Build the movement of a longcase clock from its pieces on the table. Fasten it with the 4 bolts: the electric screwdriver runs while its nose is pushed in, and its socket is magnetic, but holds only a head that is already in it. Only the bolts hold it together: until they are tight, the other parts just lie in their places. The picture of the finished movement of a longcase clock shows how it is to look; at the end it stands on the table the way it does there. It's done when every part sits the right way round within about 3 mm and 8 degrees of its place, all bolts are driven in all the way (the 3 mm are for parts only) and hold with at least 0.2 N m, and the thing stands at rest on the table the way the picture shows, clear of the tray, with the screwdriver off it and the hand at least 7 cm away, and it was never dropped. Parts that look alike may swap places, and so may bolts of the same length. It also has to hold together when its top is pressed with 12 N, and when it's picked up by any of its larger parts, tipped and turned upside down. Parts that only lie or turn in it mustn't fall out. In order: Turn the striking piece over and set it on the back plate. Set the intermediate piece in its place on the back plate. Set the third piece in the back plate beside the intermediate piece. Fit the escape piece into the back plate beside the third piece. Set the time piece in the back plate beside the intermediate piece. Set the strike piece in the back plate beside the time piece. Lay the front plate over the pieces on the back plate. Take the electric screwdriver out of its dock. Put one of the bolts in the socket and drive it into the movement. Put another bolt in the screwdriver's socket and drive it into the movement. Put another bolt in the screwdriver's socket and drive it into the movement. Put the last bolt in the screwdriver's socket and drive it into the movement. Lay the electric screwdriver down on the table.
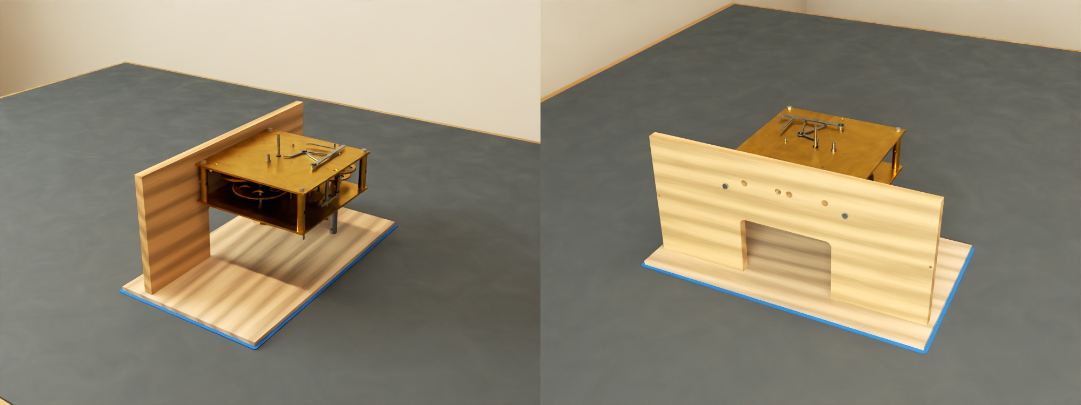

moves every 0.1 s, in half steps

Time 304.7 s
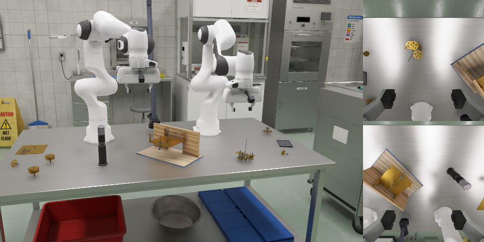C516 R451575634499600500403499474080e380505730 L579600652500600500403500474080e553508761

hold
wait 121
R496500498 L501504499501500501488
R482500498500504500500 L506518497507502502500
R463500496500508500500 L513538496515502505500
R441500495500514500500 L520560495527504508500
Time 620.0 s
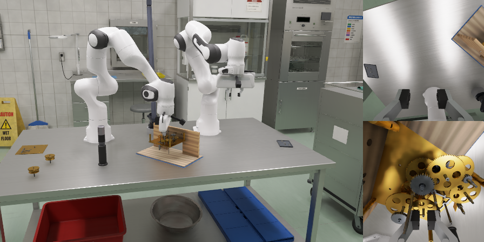C516 R480638668496600502492502400010e400514708 L572586674501600500400501497038e515512778

hold
hold
R500500500500500500496
hold
R500500500500500500496
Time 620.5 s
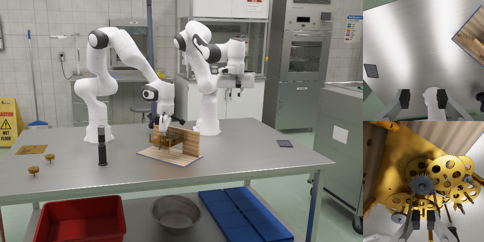C516 R480638668496600502492502400008e400514708 L572586674501600500400501497038e515512778

hold
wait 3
R500494500
R500486500
R501476499
R501468499
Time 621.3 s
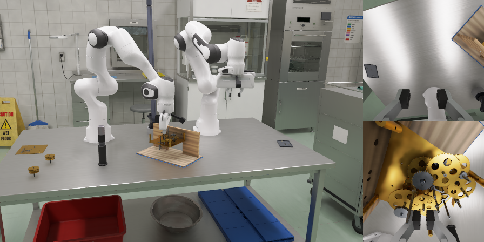C516 R480635668496600502492502400008e399513710 L572586674501600500400501497038e515512778

R501464499
R501468501
R500478500
R500490500
hold
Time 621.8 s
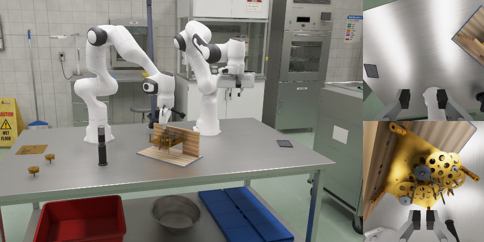C516 R480629668496600502491502400008e397511714 L572586674501600500400501497038e515512778

hold
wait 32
R499504493499496499500
R496512481499490496500
R492518474499486496500
R490516474497486497500
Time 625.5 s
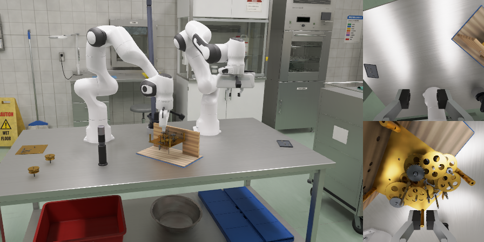C516 R480632664498600501499501400008e397512712 L572586674501600500400501497038e515512778

R494512481497490497500
hold
hold
hold
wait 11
R500504500
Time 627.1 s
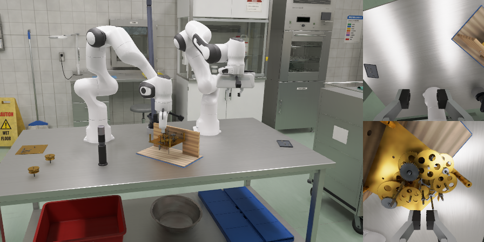C516 R479633662499600500502500400008e397512710 L572586674501600500400501497038e515512778

R500510500
R500516500
R500518500
R499520499501500499500
R499518499500500497500
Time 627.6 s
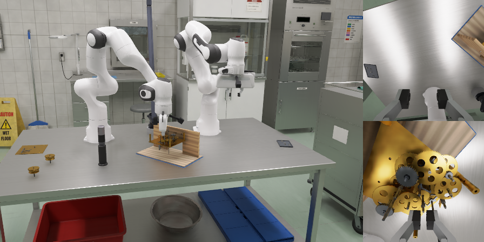C516 R479637662500600500502500400008e398514708 L572586674501600500400501497038e515512778

R500514500
hold
R500502500
hold
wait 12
R500500503
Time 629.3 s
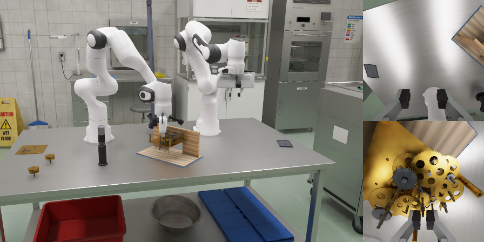C516 R479638662500600500502500400008e399514707 L572586674501600500400501497038e515512778

hold
hold
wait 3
R500500500500500500497
hold
hold
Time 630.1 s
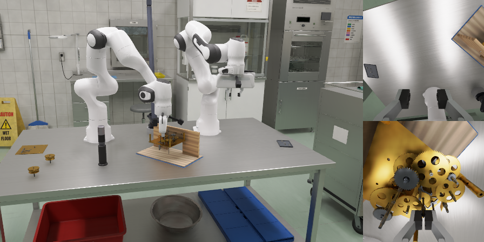C516 R479638662500600500502500400003e399514707 L572586674501600500400501497038e515512778

hold
hold
R500500500500500500497
hold
hold
R501500499500500500505
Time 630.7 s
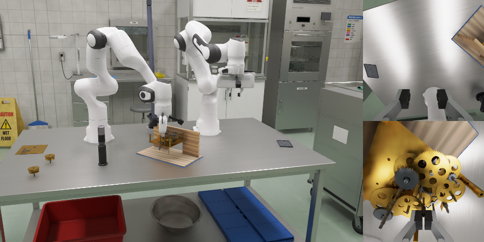C516 R479638663500600500502500400002e399514707 L572586674501600500400501497038e515512778

hold
hold
hold
hold
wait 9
R497500500
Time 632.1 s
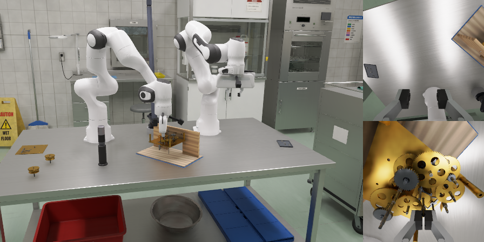C516 R479638662500600500502500400003e399514707 L572586674501600500400501497038e515512778

hold
R499500501
hold
hold
hold
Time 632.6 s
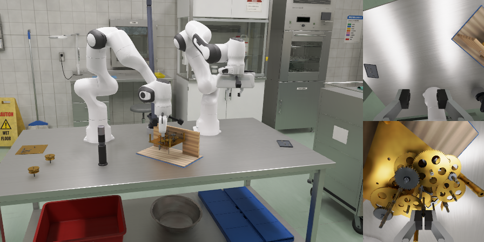C516 R479638663500600500502500400003e398514707 L572586674501600500400501497038e515512778

hold
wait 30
R500500500500500500514
R500500500500500500505
hold
R500500500500500500496
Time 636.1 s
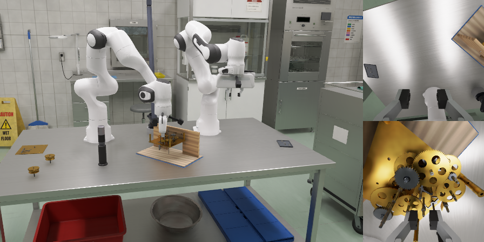C516 R479638663500600500502500400009e398514707 L572586674501600500400501497038e515512778

hold
R500500500500500500503
hold
hold
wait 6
R500496500
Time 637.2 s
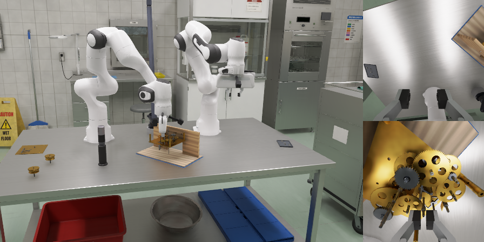C516 R479638663500600500502500400007e398514707 L572586674501600500400501497038e515512778

R500488500
R500478500
R500470500
R499466499
R500468500
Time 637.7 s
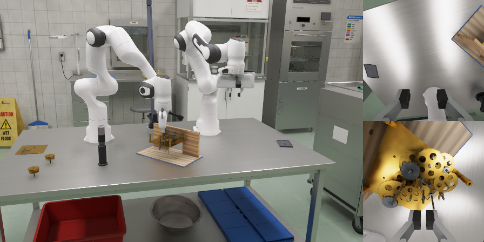C516 R478632662500600500502500400007e397512711 L572586674501600500400501497038e515512778

R500476500
hold
hold
hold
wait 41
R494492500500502500540
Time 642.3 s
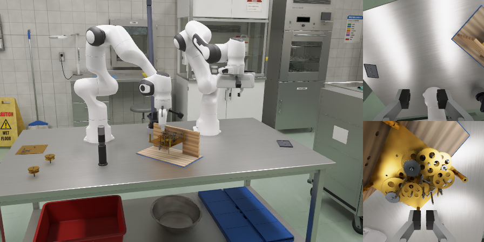C516 R479630663500600500502500400007e396511713 L572586674501600500400501497038e515512778

R483480499500504500540
R465464497500508500540
R444452495500514500540
R424446495500520500531
R408452495500524500500
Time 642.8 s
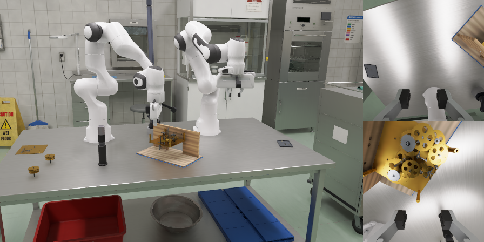C516 R467620662501600500492500400055e389507726 L572586674501600500400501497038e515512778

R398462491501526501500
R393472488501526501500
R392478484501524501500
R392484481500524503500
R390488476500522503500
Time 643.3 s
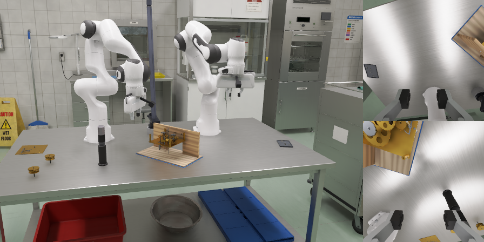C516 R440613659501600500470500405057e380506745 L572586674501600500400501497038e515512778

R392490475501520501500
R392490472501522501500
R395494472500524503500
R393496474500524503500
R392496472500524503500
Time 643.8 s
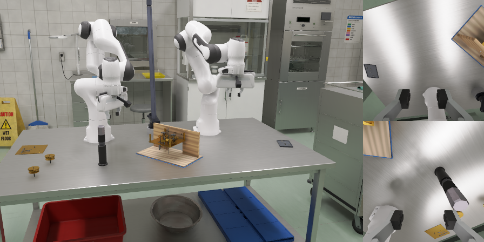C516 R413611652501600500452501412057e376507753 L572586674501600500400501497038e515512778

R391496474500528503500
R392500475500530503500
R392504481501530501500
R390506482501530501500
R389510486500532503500
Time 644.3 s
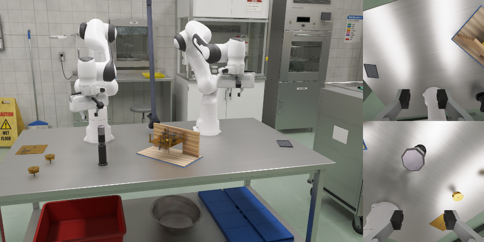C516 R385611647501600501431501427057e376507753 L572586674501600500400501497038e515512778

R390514491500534503500
R391522498500532503500
R391528503500532503500
R395538511500530503500
R402550518499528501500
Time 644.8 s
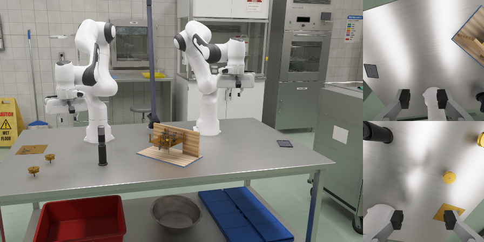C516 R358617647500600501414500450057e376506747 L572586674501600500400501497038e515512778

R410562521499528501500
R419572524500526503500
R430584522501520501500
R444596519501516501500
R457598516500514503500
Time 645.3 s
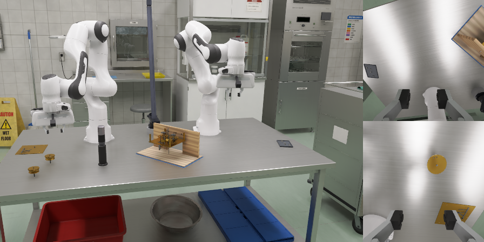C516 R339636652501600501405501468057e370505730 L572586674501600500400501497038e515512778

R468594513500510503500
R476576509499508501500
R484554507
R490530504499502501500
R496514501
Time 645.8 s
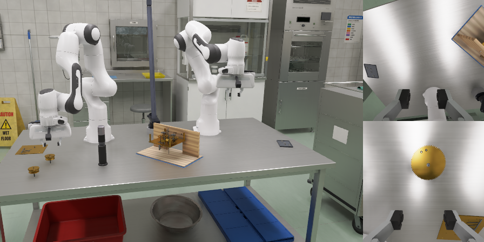C516 R333652654500600500403500474057e363509712 L572586674501600500400501497038e515512778

hold
hold
hold
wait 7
R500500497500502500500
R502502485500512500500
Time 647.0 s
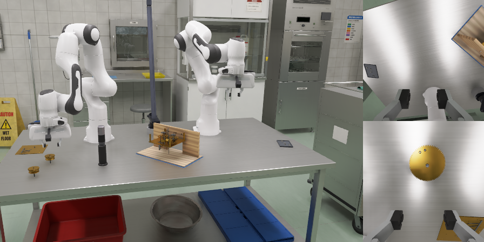C516 R333653654500600500403500474057e363510711 L572586674501600500400501497038e515512778

R507504469500526500500
R510506449499540499500
R512508442499548499500
R510512447500542500500
R507512461499530501500
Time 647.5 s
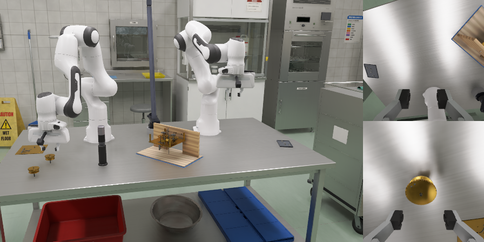C516 R335655642500600500400500508057e364513703 L572586674501600500400501497038e515512778

R504514477499518501500
R502516487
R502520496499504499500
R500518497
R499518499500500500500
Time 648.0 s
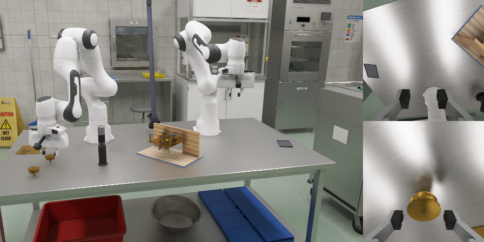C516 R336659639500600499401500517057e363516697 L572586674501600500400501497038e515512778

R499516499
hold
hold
R501500501
hold
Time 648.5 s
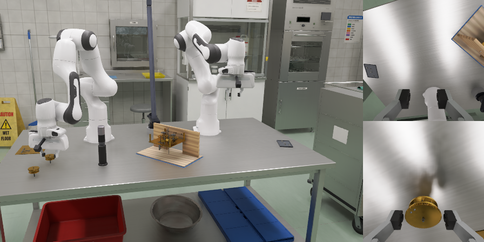C516 R336661639500600500401500516057e362517695 L572586674501600500400501497038e515512778

hold
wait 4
R500500500500500500492
hold
hold
R500500500500500500492
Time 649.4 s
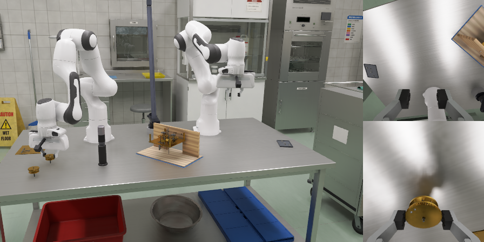C516 R336661639500600500401500516049e362517695 L572586674501600500400501497038e515512778

hold
R500500500500500500492
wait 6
R499492499
R499482499
R499470499
R500462500
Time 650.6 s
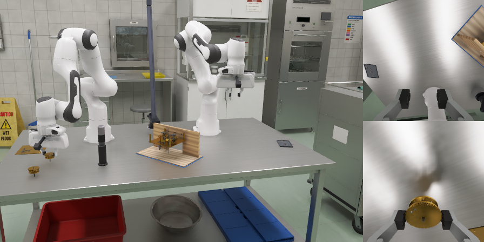C516 R336658639500600500401500516049e363515697 L572586674501600500400501497038e515512778

R500464500
R501472499
R500484500
hold
hold
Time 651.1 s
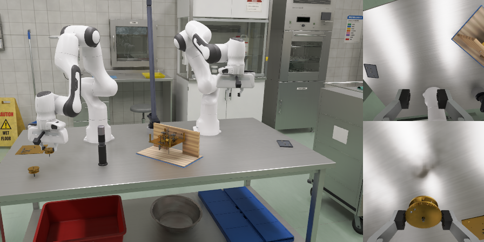C516 R336652639500600500401500516049e365512703 L572586674501600500400501497038e515512778

hold
hold
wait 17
R506488500500498500500
R511472500500494500500
R518446502500490500500
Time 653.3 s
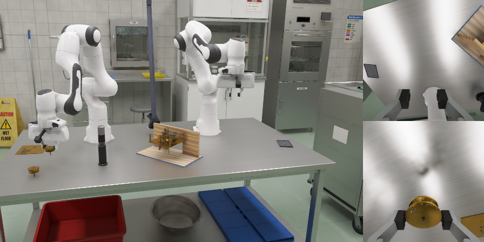C516 R337649639500600500401500514049e365511706 L572586674501600500400501497038e515512778

R527426505500486500500
R538412506500480500500
R548408507501474499500
R561412509501468499500
R572418510500460500500
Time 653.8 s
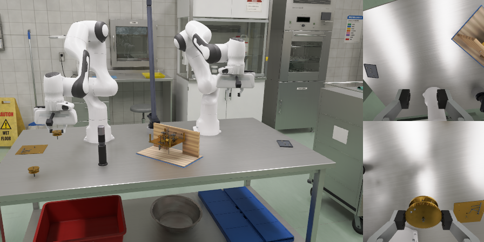C516 R349627641500600499400500491049e370505730 L572586674501600500400501497038e515512778

R585430511501454501500
R589438510501450499500
R594450510501446499500e509504557
R600460510501442499500
R606468511503440500500
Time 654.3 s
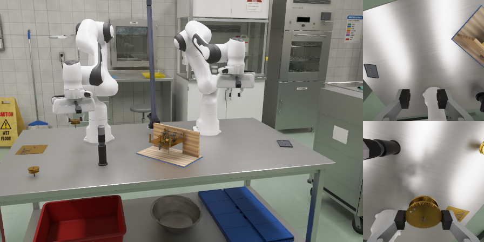C516 R370615643499600499413499451049e373506747 L572586674501600500400501497038e515512778

R607474509503436500500
R606480513501434499500
R605486519501434499500
R605490525501434499500
R604494529500434500500
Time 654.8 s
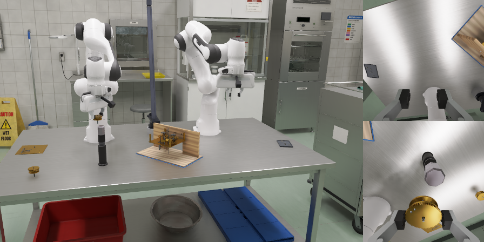C516 R399610648498600500460500409049e370507751 L572586674501600500400501497038e515512778

R605496533500438497500
R606498538501440499500
R603500540501440499500
R600502543501442499500
R599504544501446499500
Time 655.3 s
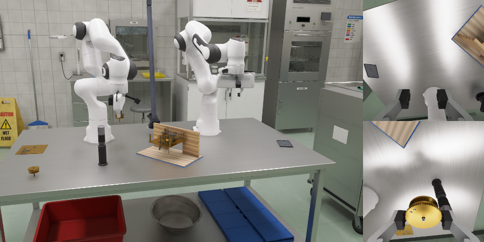C516 R425610658499600500512500401049e369506749 L572586674501600500400501497038e515512778

R600506546501448499500
R600506546501452499500
R600506546501454499500
R600510546501454499500
R602514542501452499500
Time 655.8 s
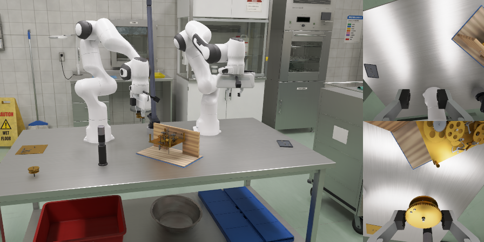C516 R451612670498600500552501415049e373505742 L572586674501600500400501497038e515512778

R602518539501448499500
R604522535501446499500
R604526532500446497500
R602534530500446497500
R591542527500450497500
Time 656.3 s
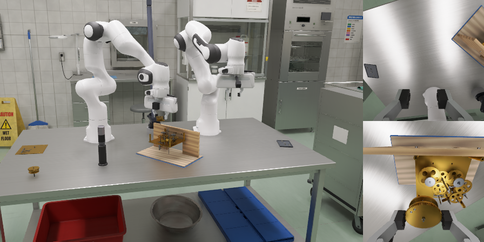C516 R474618677498600500583501445049e387506730 L572586674501600500400501497038e515512778

R576548522501458499500
R553542513501470499500
R535532508500482497500
R518518505500490497500
hold
